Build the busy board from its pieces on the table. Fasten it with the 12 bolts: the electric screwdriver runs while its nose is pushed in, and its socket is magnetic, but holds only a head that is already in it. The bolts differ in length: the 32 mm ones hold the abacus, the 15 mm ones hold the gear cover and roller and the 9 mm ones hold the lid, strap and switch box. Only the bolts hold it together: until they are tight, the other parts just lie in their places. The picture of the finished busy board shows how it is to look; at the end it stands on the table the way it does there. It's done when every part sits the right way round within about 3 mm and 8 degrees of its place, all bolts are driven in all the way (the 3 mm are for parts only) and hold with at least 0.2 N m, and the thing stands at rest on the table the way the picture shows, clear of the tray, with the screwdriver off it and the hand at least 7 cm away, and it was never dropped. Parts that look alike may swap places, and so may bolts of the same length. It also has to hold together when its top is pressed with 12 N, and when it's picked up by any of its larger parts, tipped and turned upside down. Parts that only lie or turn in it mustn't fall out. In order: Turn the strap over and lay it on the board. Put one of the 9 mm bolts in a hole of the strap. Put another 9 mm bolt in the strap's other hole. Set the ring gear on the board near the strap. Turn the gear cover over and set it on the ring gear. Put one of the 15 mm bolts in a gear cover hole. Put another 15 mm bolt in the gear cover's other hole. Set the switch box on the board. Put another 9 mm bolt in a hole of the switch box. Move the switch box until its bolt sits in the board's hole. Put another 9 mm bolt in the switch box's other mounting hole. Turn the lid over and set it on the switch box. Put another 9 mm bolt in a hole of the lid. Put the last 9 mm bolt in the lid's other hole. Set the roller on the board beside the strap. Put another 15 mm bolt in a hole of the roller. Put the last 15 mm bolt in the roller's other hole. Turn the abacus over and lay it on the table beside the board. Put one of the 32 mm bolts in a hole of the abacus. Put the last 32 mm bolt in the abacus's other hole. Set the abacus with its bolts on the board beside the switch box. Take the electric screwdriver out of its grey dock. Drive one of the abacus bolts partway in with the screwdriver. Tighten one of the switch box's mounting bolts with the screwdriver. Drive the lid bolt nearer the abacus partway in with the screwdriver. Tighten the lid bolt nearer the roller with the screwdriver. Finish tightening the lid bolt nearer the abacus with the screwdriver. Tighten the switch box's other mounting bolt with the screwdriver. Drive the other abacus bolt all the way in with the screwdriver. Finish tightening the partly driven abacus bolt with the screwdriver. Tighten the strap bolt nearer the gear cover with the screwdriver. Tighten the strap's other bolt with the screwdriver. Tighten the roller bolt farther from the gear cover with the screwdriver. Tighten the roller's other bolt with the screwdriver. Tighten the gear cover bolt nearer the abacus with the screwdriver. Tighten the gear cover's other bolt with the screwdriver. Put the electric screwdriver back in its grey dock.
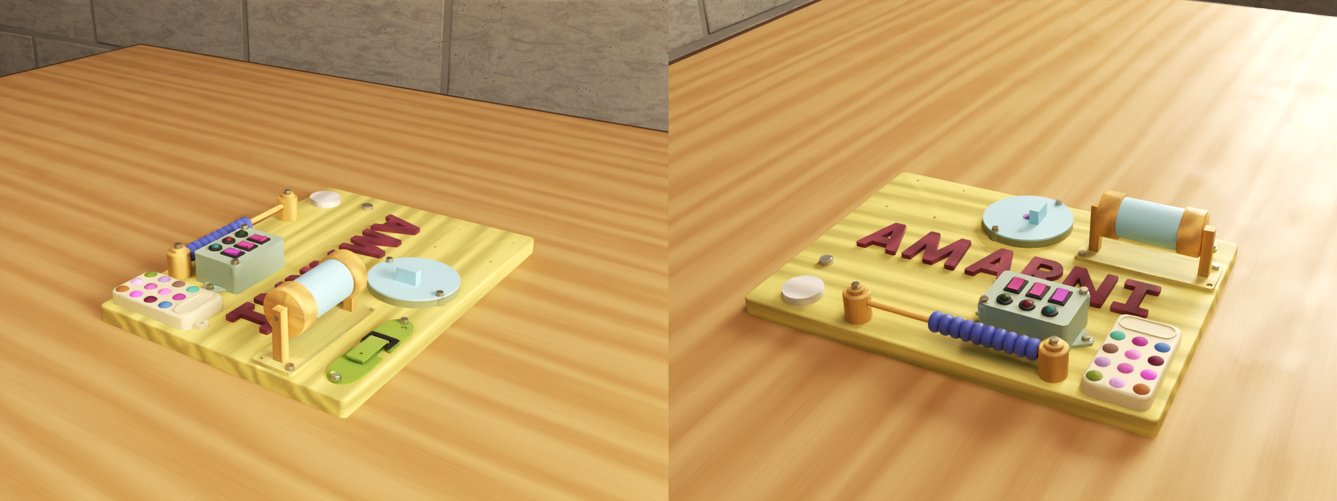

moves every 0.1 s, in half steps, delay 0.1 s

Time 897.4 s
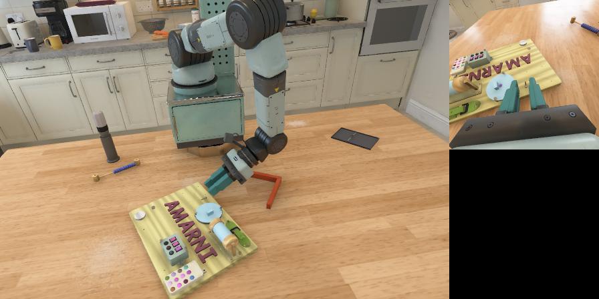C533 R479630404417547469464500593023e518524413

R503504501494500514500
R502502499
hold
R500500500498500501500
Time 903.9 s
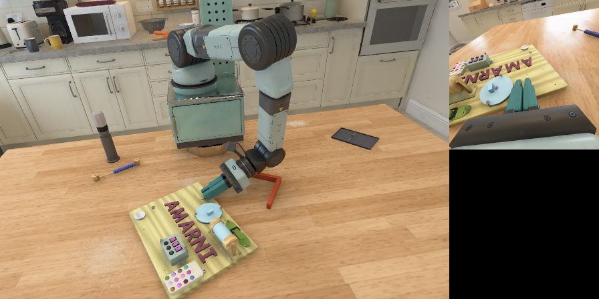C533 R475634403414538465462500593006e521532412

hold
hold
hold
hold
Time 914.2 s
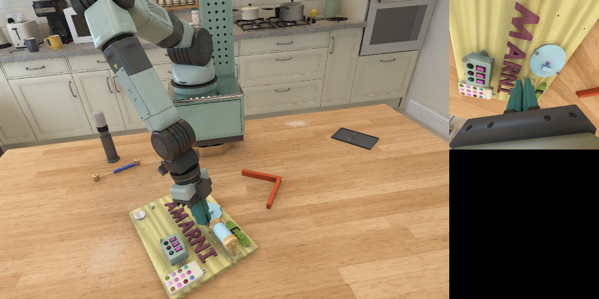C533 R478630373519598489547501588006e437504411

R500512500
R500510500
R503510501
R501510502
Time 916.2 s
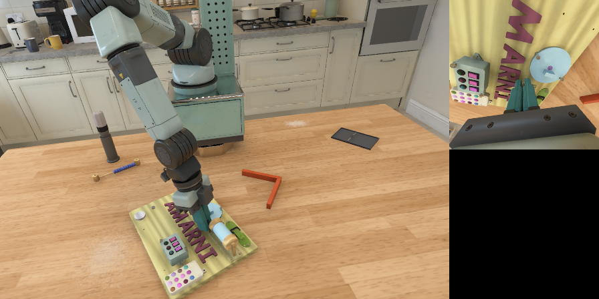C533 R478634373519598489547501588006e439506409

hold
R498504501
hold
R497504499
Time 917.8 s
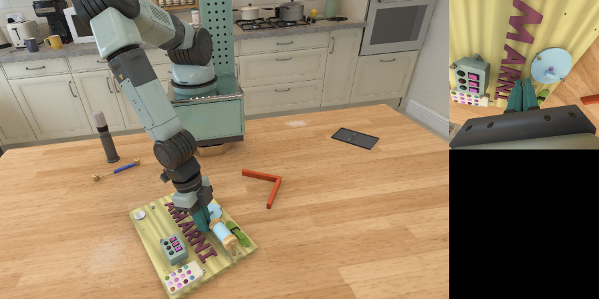C533 R478635373519597489547501588006e439506409

hold
hold
hold
hold
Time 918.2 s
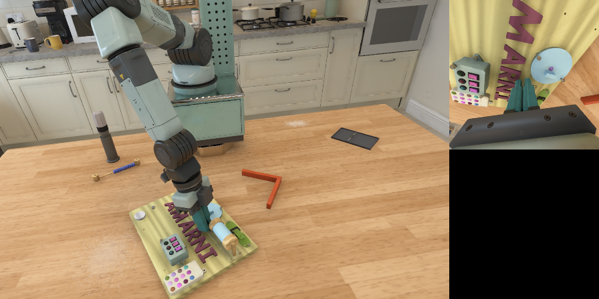C533 R478635373519598488547501588006e439506409

hold
R501502502
R500506500
R501506502
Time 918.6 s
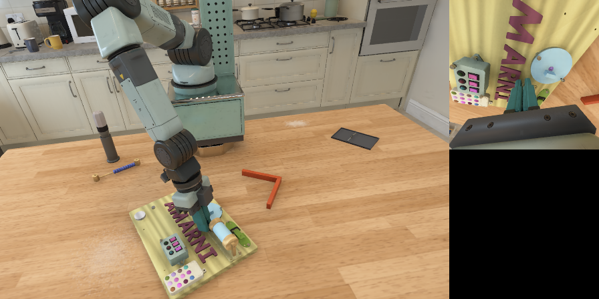C533 R478635373519598488547501588006e440506408

R501504502
R501502502
hold
hold
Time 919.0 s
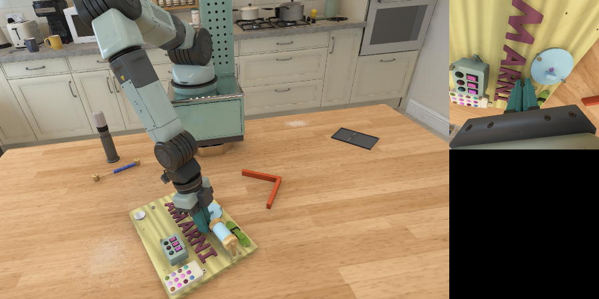C533 R478636373519598488547501588006e440507408

hold
hold
hold
R501500502502500499515
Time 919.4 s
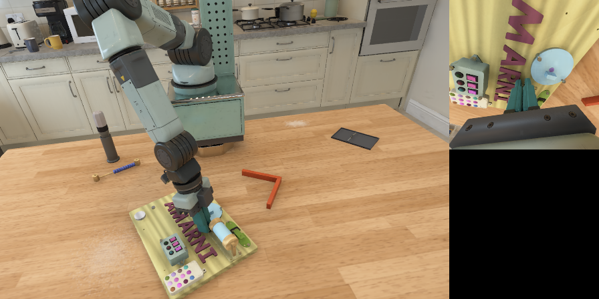C533 R478636373519598488547501588006e440507408

R501500502502500499506
hold
hold
hold
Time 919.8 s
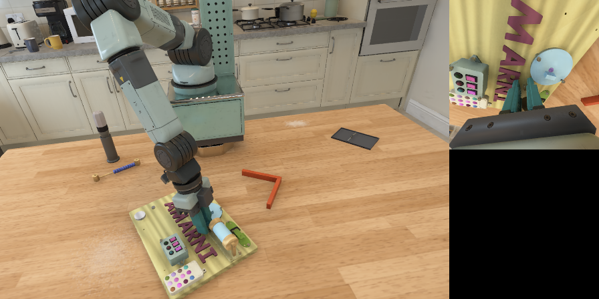C533 R478636373519598489547501588012e439507408

hold
hold
hold
hold
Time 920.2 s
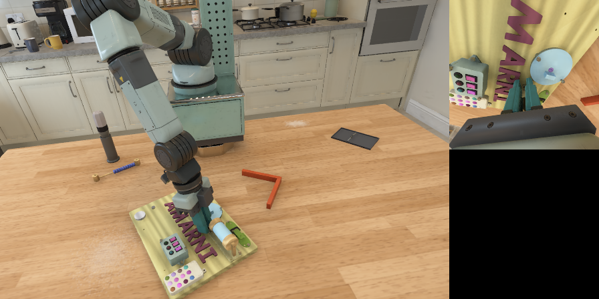C533 R478636373519598489547500588012e439507408

hold
hold
hold
hold
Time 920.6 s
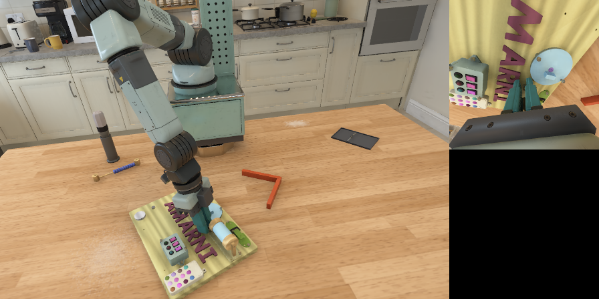C533 R478636373519598489547500588012e439507408

hold
hold
hold
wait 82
R500494500
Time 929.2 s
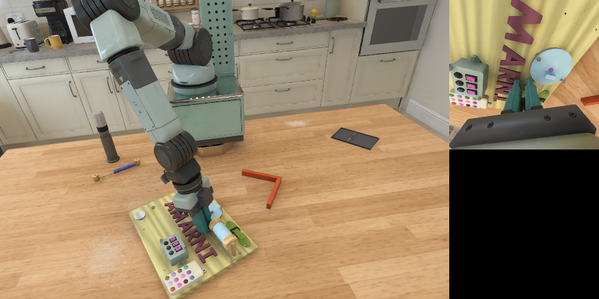C533 R478636373519598489547500588012e439507408

R498482501
R485468506501496502500
R460456514502490504500
R436458524504484507500
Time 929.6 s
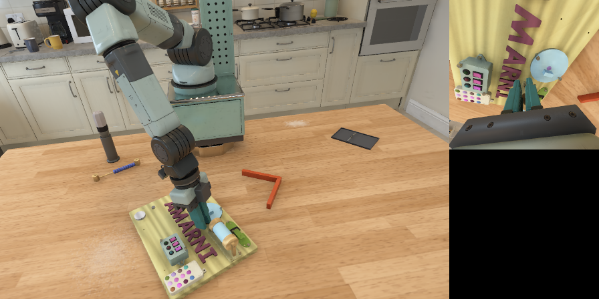C533 R475630375518598490544501590012e434504412

R412470530505478509500
R400488537506474508504
R391498537507474505500
R395504537509472504511
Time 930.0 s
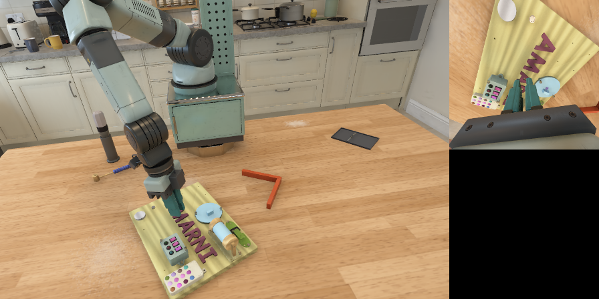C533 R455626382514599497528499596016e418502423

R397508540508472503500e420526555
R402508545509472500507
R403508548511472499500
R406508549510470497508
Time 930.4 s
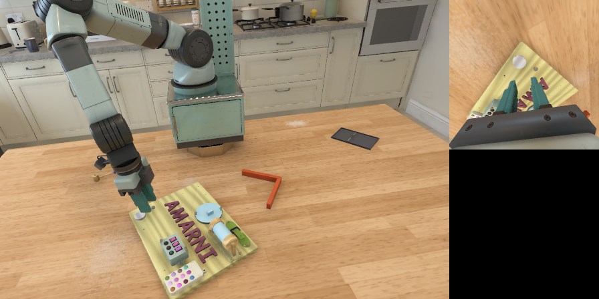C533 R434627391513599506509493599030e402507435

R406508549508470494500
R403506553509470491505
R405506556508470489500e447534571
R409504559507472487500
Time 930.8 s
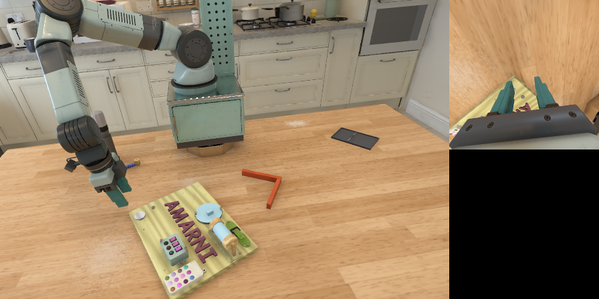C533 R415629401517597515487487598043e391513448

R413504562506472486500
R415506567505472484500
R419508574501472481500
R427508581501474479500e469536579
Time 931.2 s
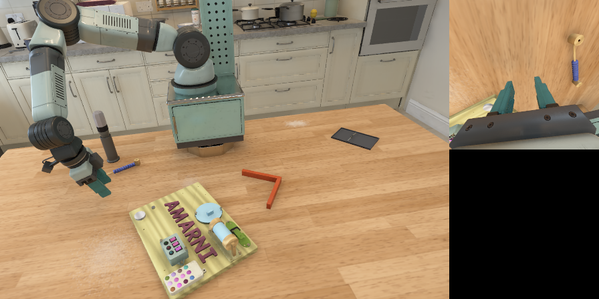C533 R397630415525594522466487593043e383520463

R431506588500474478500
R441504581498476479500
R448510573496478479500
R458512558495482482500
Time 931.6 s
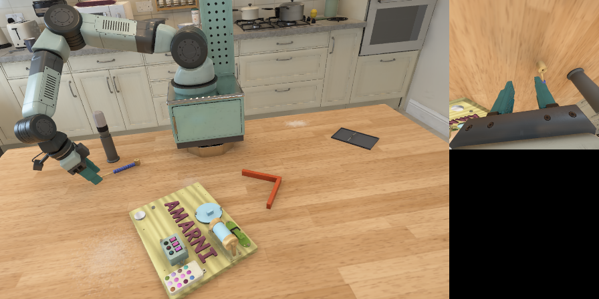C533 R385631432535590526449495586043e379526478

R472512542496488488500
R483506524497494495500
R492504511
hold
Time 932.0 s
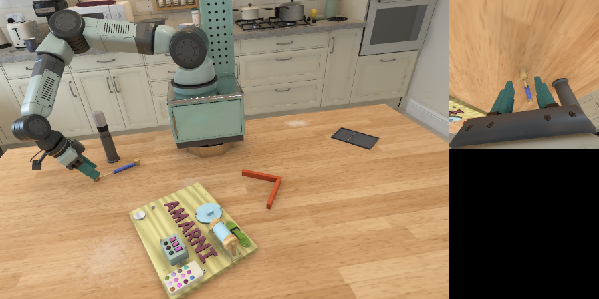C533 R380633438539589526445500583043e378529483

R500500500
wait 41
R500500500500500500493
R503504501
R504510500502500499489
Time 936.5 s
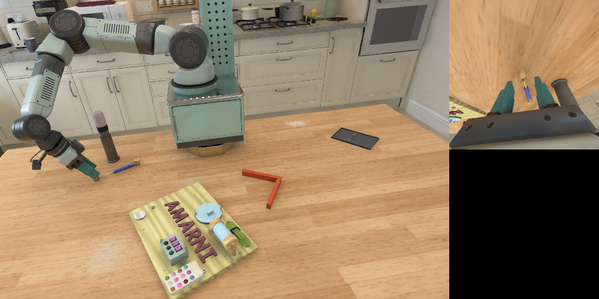C533 R380633438538589526445500583041e378529482

R505518502
R504520503
R503518501
R502514499
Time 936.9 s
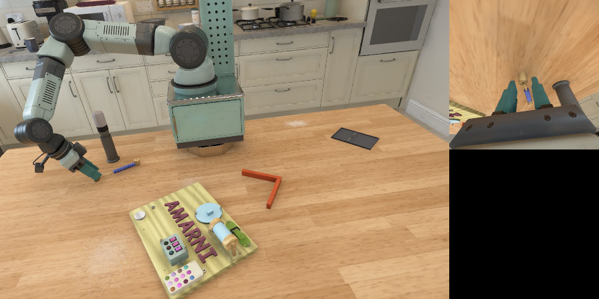C533 R381636438539588527445499583032e377532481

R500508500
hold
R500500500499500498485
hold
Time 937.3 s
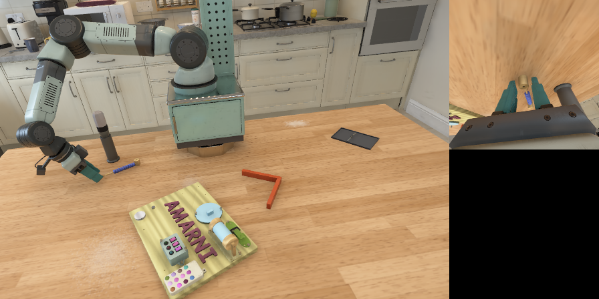C533 R381638438539588527444499583032e377532481

R500500500500500500500
hold
hold
hold
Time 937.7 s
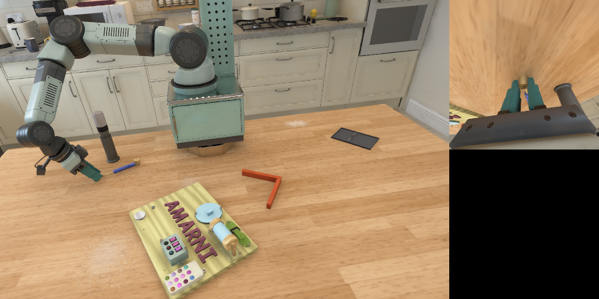C533 R381638438539588527444500583019e377532481

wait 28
R501498502
R501486502e501494511
R503472501500502500500
R505462493502510504500
R508460485503520505500
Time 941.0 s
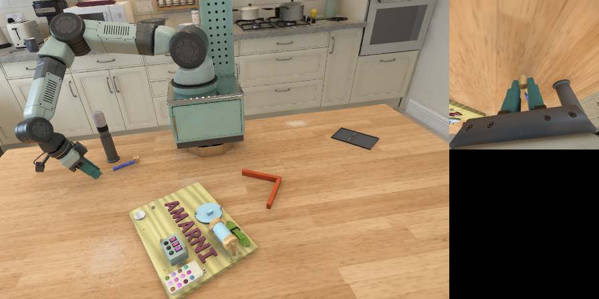C533 R382633438539588526447499585019e378529483

R510472477505528509500
R515486472506536508500
R514492470506538508500
R514492470506538508500
